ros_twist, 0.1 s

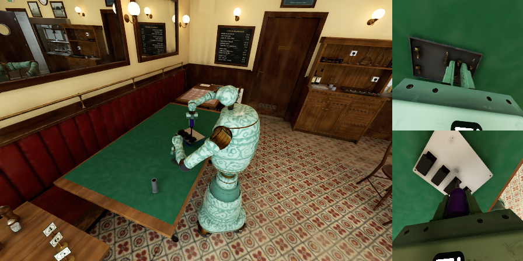R 466 -286 194, -1 0 -100, -87 -50 1, 37. L 440 68 15, 0 0 -100, 96 -29 0, 15. Base. Camera -81 1052 996, 30 -80 -52, -93 -37 4

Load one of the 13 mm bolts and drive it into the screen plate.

right_twist: {linear: {x: 0.000, y: 0.000, z: 0.000}, angular: {x: 0.00, y: 0.00, z: 0.00}}
right_gripper: {position: 0.027}
left_twist: {linear: {x: 0.000, y: 0.000, z: 0.000}, angular: {x: 0.00, y: 0.00, z: 0.00}}
left_gripper: {position: 0.012}
cmd_vel: {linear: {x: 0.000, y: 0.000}, angular: {z: 0.00}}
